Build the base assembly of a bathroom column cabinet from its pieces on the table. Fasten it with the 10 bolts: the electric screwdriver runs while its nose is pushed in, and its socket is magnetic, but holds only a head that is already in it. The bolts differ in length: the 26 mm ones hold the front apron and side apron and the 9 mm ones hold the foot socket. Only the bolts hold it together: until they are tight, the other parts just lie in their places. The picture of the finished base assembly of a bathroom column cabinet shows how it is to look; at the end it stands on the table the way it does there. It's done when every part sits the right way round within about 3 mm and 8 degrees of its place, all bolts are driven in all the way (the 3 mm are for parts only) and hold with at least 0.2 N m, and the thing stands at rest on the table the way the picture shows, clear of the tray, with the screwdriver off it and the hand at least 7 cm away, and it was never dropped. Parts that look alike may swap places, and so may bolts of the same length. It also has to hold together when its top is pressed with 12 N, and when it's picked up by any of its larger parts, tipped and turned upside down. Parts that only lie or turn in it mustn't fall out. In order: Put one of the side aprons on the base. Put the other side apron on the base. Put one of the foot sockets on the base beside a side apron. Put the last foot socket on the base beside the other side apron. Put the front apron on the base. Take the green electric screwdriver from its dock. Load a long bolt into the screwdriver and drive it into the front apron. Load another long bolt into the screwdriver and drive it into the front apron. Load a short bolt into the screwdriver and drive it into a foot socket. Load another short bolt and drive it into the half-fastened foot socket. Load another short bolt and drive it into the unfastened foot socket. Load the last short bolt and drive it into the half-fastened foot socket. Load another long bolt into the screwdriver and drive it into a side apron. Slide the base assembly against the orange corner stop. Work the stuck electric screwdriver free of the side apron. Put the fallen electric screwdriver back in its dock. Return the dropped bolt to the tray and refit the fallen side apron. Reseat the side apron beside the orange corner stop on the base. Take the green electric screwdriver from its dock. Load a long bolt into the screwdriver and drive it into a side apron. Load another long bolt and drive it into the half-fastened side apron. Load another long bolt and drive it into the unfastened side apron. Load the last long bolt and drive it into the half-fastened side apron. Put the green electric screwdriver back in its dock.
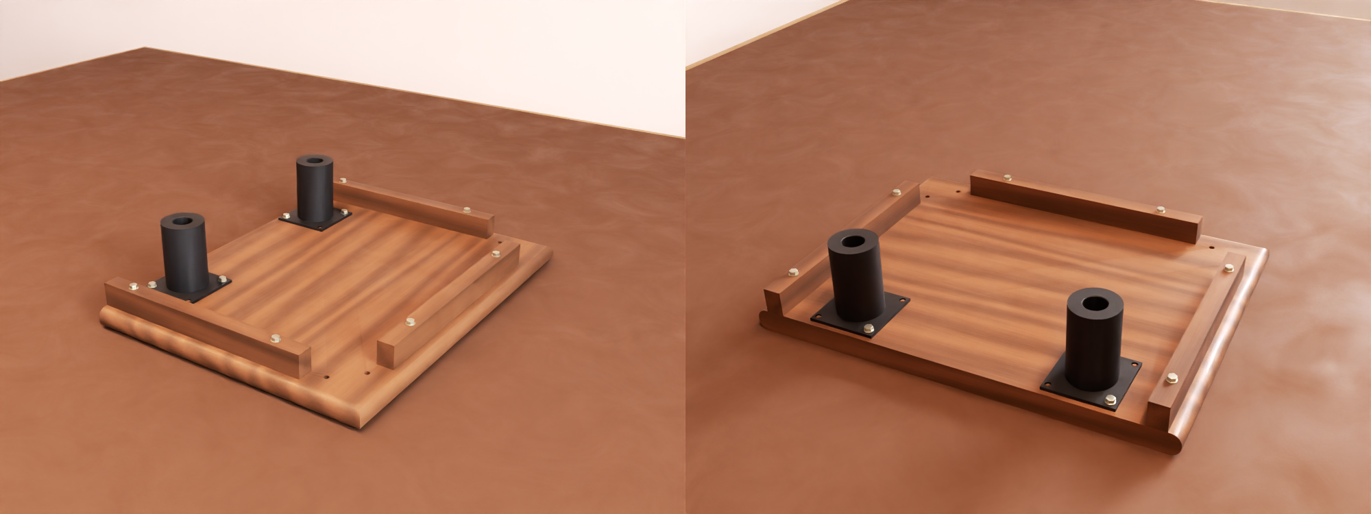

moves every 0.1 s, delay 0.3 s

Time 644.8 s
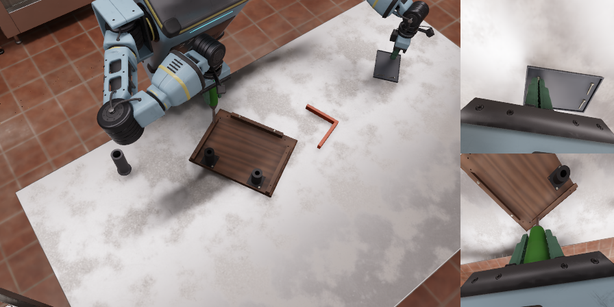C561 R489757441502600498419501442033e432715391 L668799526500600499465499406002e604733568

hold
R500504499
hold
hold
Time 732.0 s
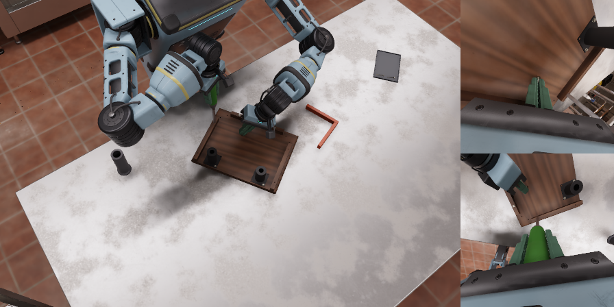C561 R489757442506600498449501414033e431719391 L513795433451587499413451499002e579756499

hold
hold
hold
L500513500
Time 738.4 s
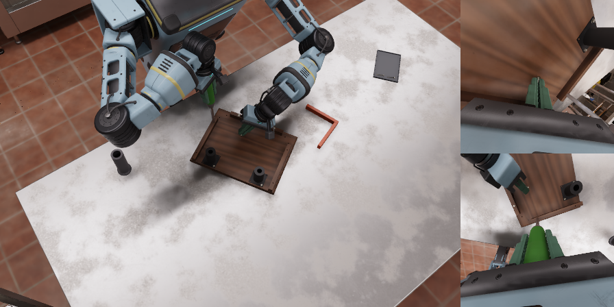C561 R487757442510599496449502414033e428719391 L513795433450587500413450500002e579756499

hold
hold
hold
hold
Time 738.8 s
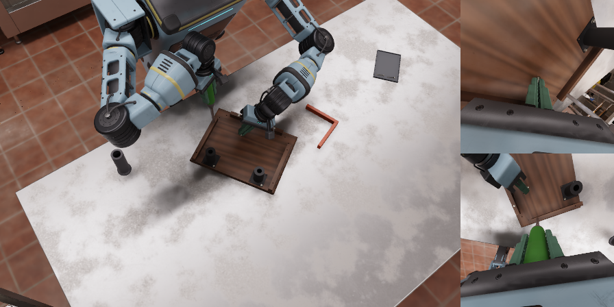C561 R487757442510599496449502414033e428719391 L512795433450587499413450500002e579756499

hold
hold
hold
hold
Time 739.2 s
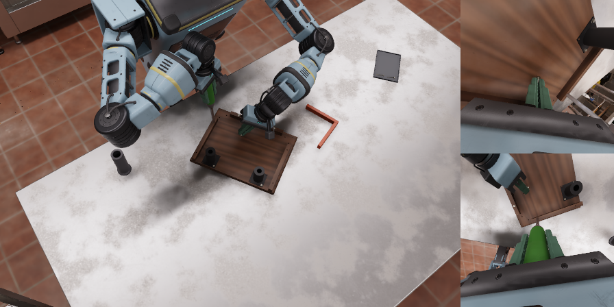C561 R487757442510599496449502414033e428719391 L512795433450587500413450500002e579756499

hold
hold
hold
hold
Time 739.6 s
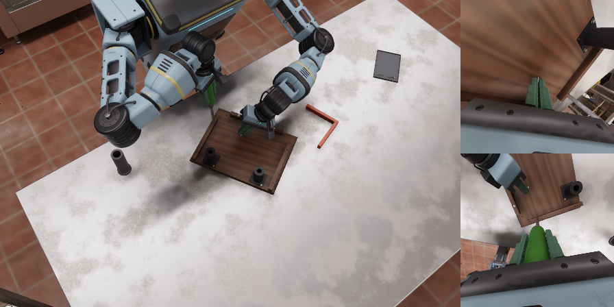C561 R487757442510599496449502414033e428719391 L512795433450587499413450499002e579756499

hold
hold
hold
hold
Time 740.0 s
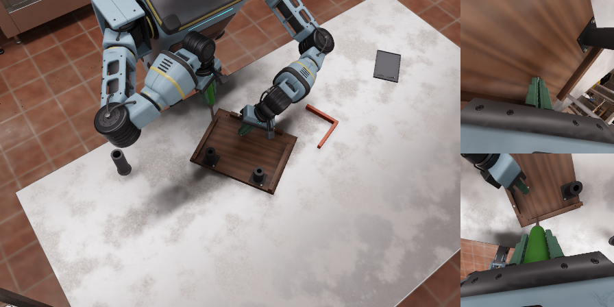C561 R487757442510599496449502414033e428719391 L512795433450587500413450499002e579756499

hold
hold
hold
hold
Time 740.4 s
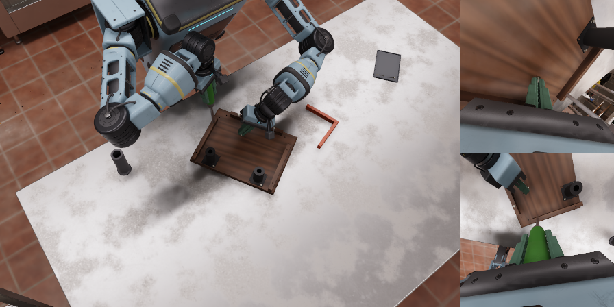C561 R487757442510599496449502414033e428719391 L512795433450587499413450499002e579756499

hold
L504517501
hold
hold
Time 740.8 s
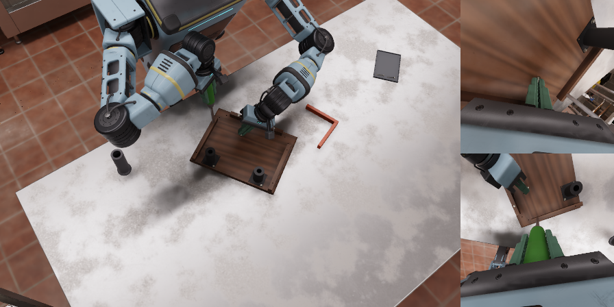C561 R487757442510599496449502414033e428719391 L512795433450587499413450499002e579756499

hold
hold
hold
R499493501500500497500
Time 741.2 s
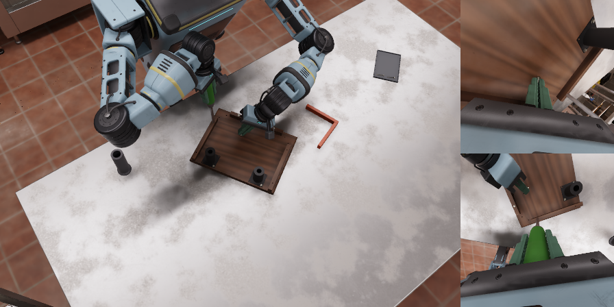C561 R487757442510599496449502414033e428719391 L512795433450587499413450500002e579756499

R500493501500500498500
R502493500500500499500
R503494499501500500500
R504495499501500500500
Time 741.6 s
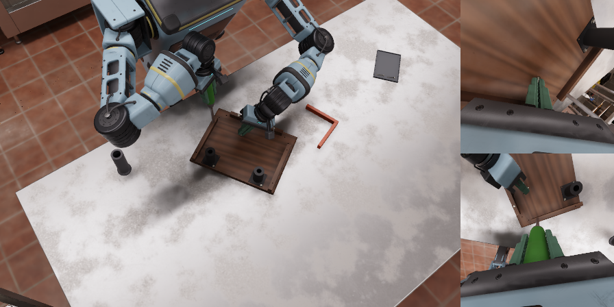C561 R487757442510599496449502414033e429719391 L512795433450587499413450500002e579756499

R504495499501499501500
R504496499
R504496498502500501500
hold
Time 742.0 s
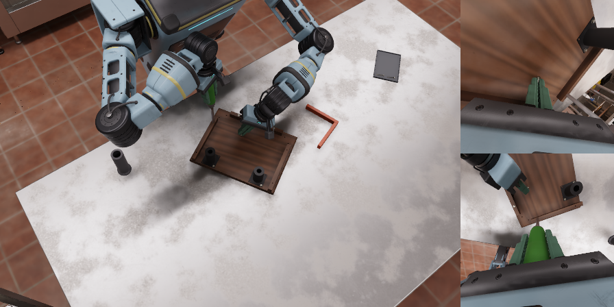C561 R488757442508600497449501414033e430719391 L512795433450587499413450500002e579756499

R503497499
hold
hold
hold
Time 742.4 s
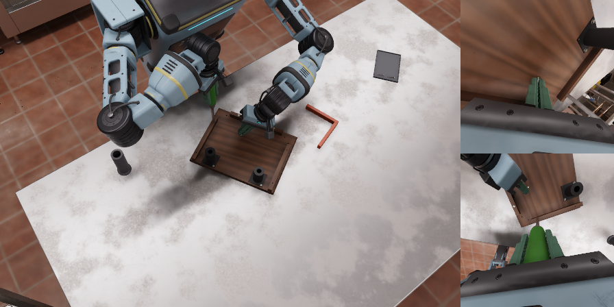C561 R488757442506600497449501414033e431719391 L512795433450587499413450500002e579756499

hold
hold
hold
hold
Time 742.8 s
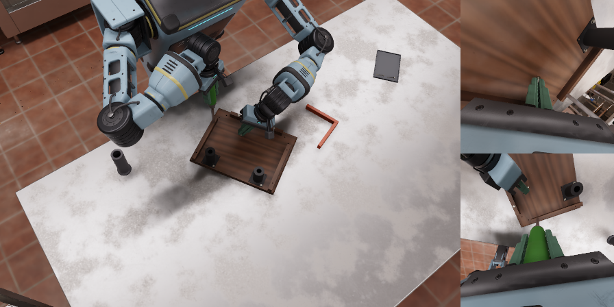C561 R488757442506600497449501414033e431719391 L512795433450587499413450500002e579756499

hold
hold
hold
hold
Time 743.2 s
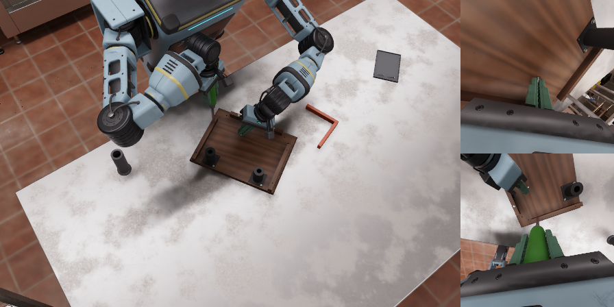C561 R488757442506600497449501414033e431719391 L512795433450587499413450499002e579756499

hold
hold
hold
hold
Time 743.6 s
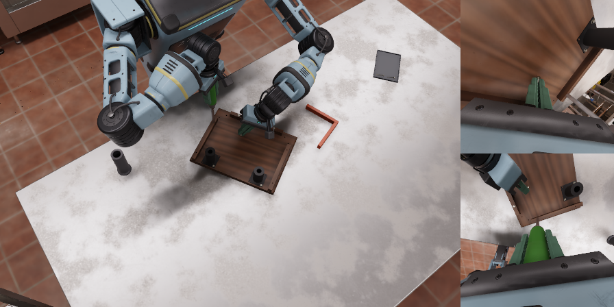C561 R488757442506600498449501414033e431719391 L512795433450587499413450499002e579756499

hold
hold
hold
hold
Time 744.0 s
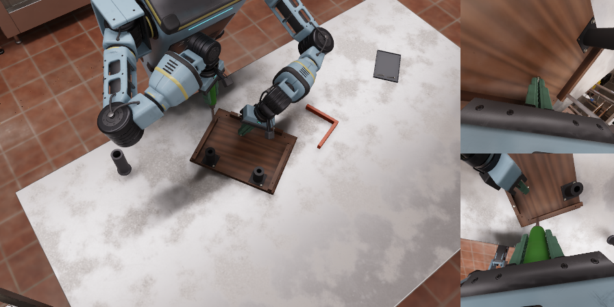C561 R488757442506600497449501414033e431719391 L512795433450587499413450499002e579756499

hold
hold
hold
hold
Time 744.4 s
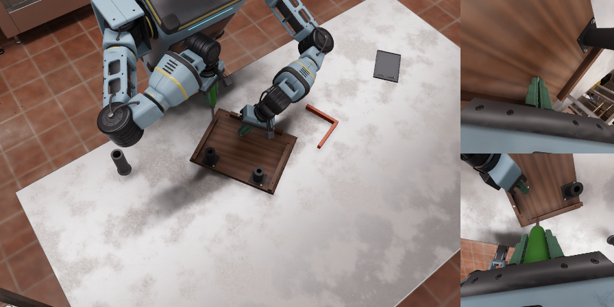C561 R488757442506600497449501414033e431719391 L512795433450587499413450499002e579756499

hold
hold
hold
hold
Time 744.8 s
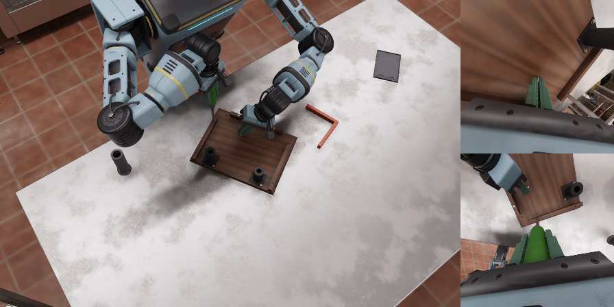C561 R488757442506600497449501414033e431719391 L512795433450587499413450499002e579756499

hold
hold
hold
hold
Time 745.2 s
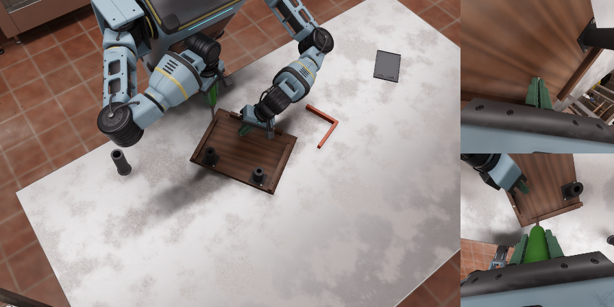C561 R488757442506600497449501414033e431719391 L512795433450587499413450499002e579756499

hold
hold
hold
hold
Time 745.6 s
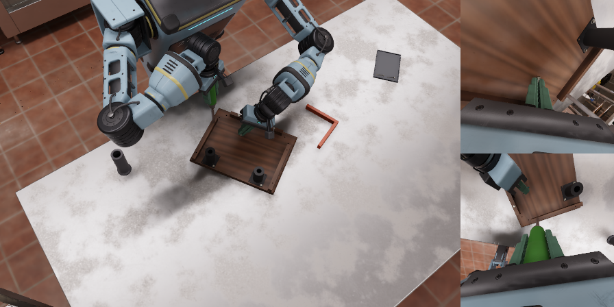C561 R488757442506600497449501414033e431719391 L512795433450587499413450499002e579756499

hold
hold
hold
hold
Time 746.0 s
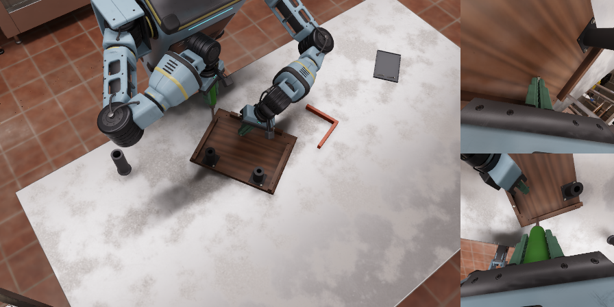C561 R488757442506600497449501414033e431719391 L512795433450587499413450499002e579756499

hold
hold
hold
hold
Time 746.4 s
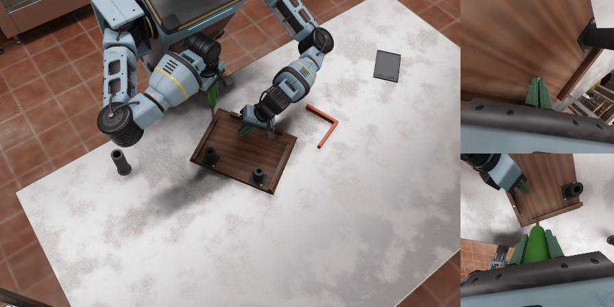C561 R488757442506600497449501414033e431719391 L512795433450587499413450499002e579756499

hold
hold
hold
hold
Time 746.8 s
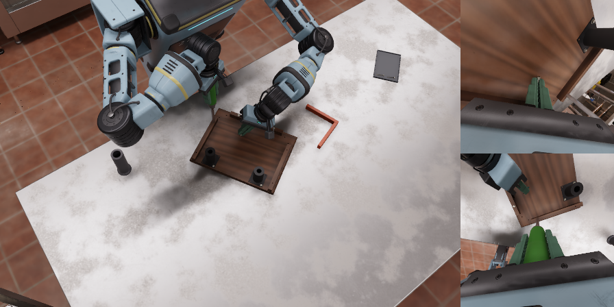C561 R488757442506600497449501414033e431719391 L512795433450587499413450499002e579756499

hold
hold
hold
hold
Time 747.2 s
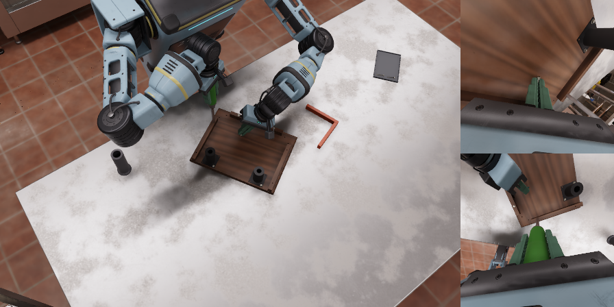C561 R488757442506600498449501414033e431719391 L512795433450587499413450499002e579756499

hold
hold
L504518501
L504519501
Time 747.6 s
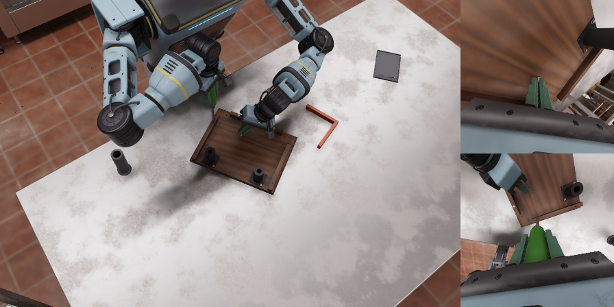C561 R488757442506600497449501414033e431719391 L512795433450587499413450499002e579756499

hold
hold
L504520501
hold
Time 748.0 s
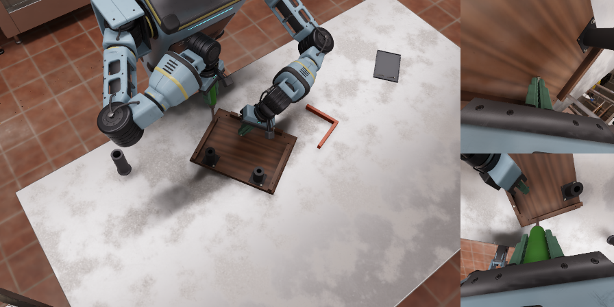C561 R488757442506600497449501414033e431719391 L512795433450587499413450499002e579756499

hold
hold
hold
hold
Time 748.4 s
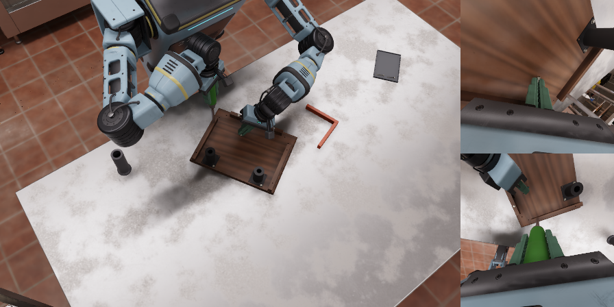C561 R488757442506600497449501414033e431719391 L512795433450587499413450499002e579756499

hold
hold
R503497499501500500500e499494500 L504519501
R504497499502500501500e500490500
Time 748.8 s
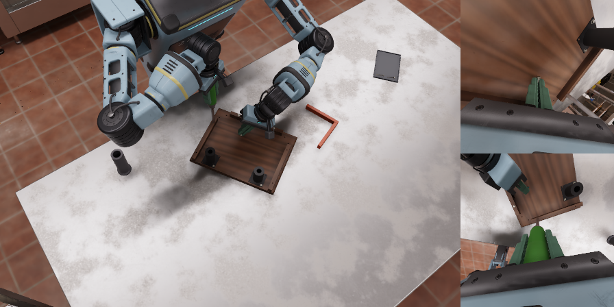C561 R488757442506600497449501414033e431719391 L512795433450587499413450499002e579756499

R505497498502500502500e502489500
R506497498502500502500e503490500
R506497498503501502500
R506497498503501503500
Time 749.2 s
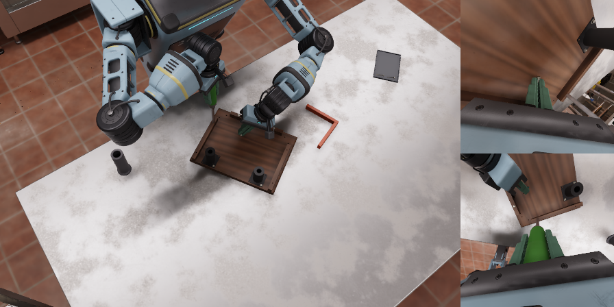C561 R489757442505600498449501414033e431716391 L512795433450587499413450499002e579756499

hold
hold
hold
hold
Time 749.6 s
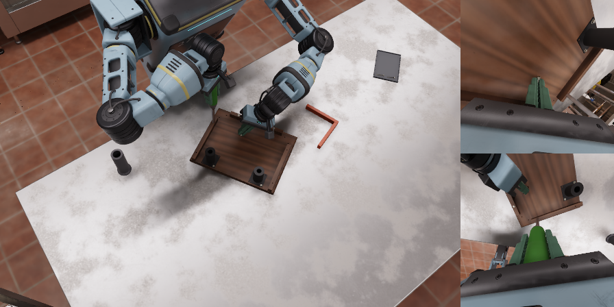C561 R489757441503600499449500414033e432715391 L512795433451587499413451499002e579756499

hold
L504520501
hold
hold
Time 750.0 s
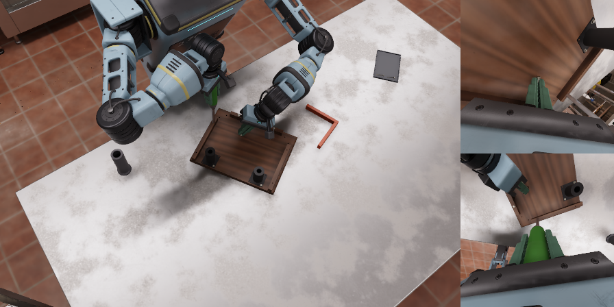C561 R489757441503600499449501414033e431715391 L512795433450587499413450499002e579756499

hold
hold
hold
R505496499
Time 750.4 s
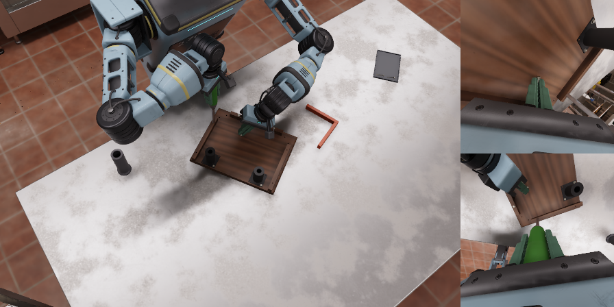C561 R489757441503600498449500414033e431715391 L512795433450587499413450499002e579756499

R506496498
R508496498503500504500
R508496498503500504500
R507496497503500504500
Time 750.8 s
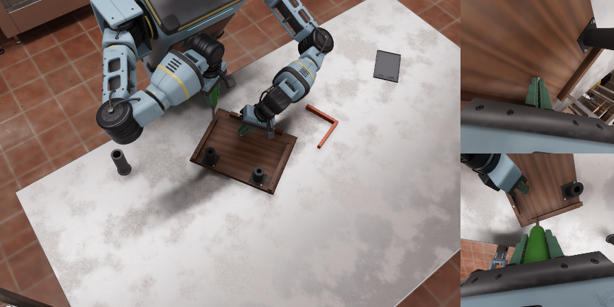C561 R489757441503600499449501414033e432715391 L512795433450587499413450499002e579756499

R508496497504500505500 L503520501
R508497496
R508498497504501505500
R507498497
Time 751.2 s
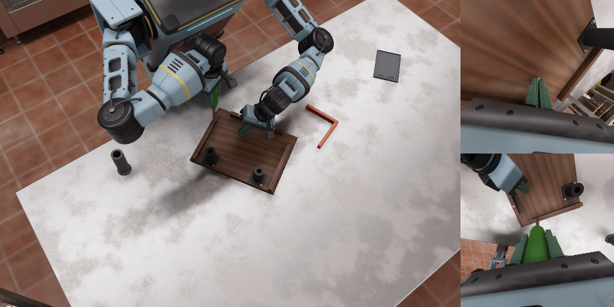C561 R490756441502600499450500414033e433715391 L513795433451587499413451500002e579756499

hold
hold
hold
R507497496 L502519501
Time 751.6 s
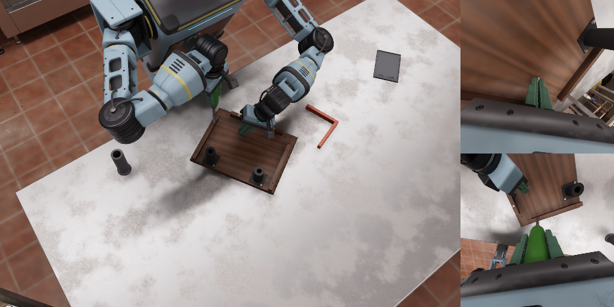C561 R490756441501600500449500414033e433715391 L513795433451587499413451500002e579756499

hold
L502520501
hold
hold
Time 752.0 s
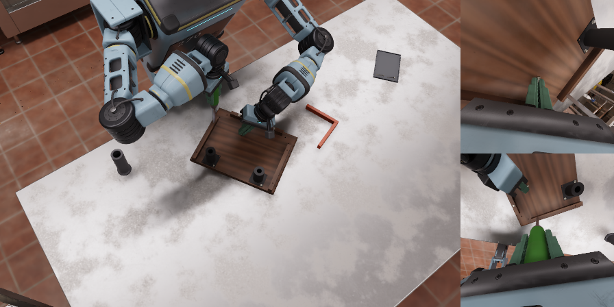C561 R490756441500600500449500414033e433715391 L513795433451587499413451500002e579756499

hold
hold
R508497496503501504500
R509497495503500505500
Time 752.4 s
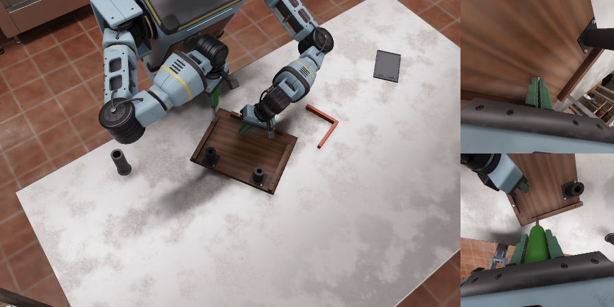C561 R490756441500600500449500414033e433715391 L513795433451587499413451499002e579756499

R510498495503500506500
R511499495504501506500
R512499495504501506500e511493502
R512499495504501506500
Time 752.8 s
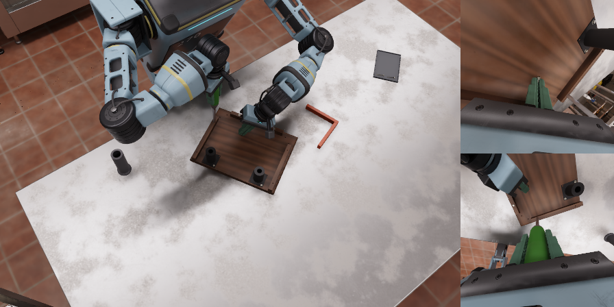C561 R491756441499600501450500413033e434715391 L513795433451587499413451499002e579756499

hold
R511499496503501505500
R510500496
hold
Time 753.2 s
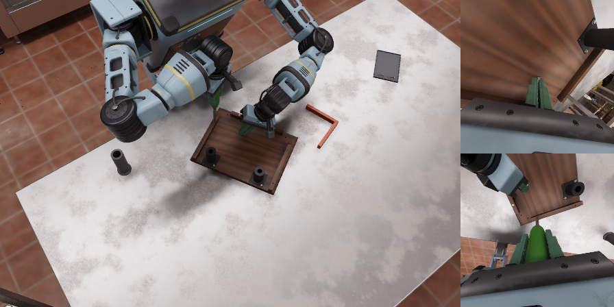C561 R491756441496600502450500414033e435714391 L513795433452588499412452499002e579757499

hold
L501520502
hold
hold
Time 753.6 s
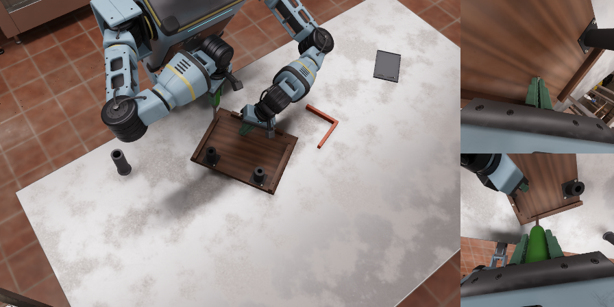C561 R491756441496600502450500414033e435714391 L513795433452588499412452499002e579757499

hold
hold
hold
L500521501
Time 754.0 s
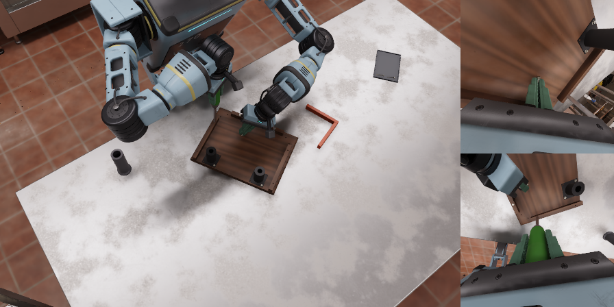C561 R492756441496600502450500414033e435714391 L513795433452588499412452500002e580757499

hold
L500520501
hold
hold
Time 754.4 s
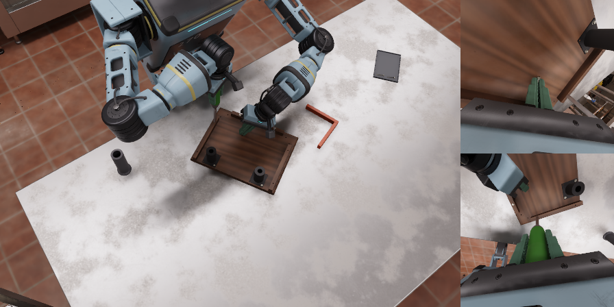C561 R492756441496600502450500414033e435714391 L513795433452588499412452499002e579756499

hold
hold
hold
hold
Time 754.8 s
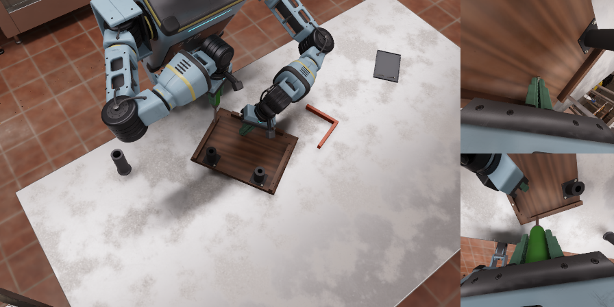C561 R492756441496600502450500414033e435714391 L513795433452588499412452499002e579756499

L500521502
hold
hold
L500520502
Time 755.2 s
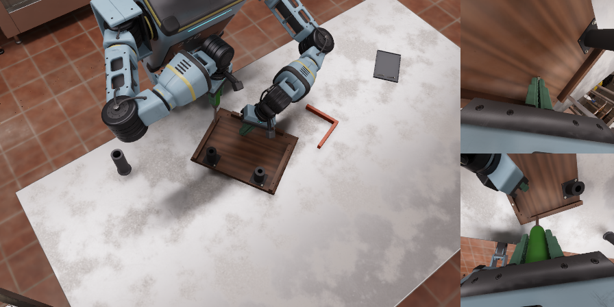C561 R492756441496600503450500414033e435714391 L513795433452588499412452499002e580756499

hold
hold
hold
hold
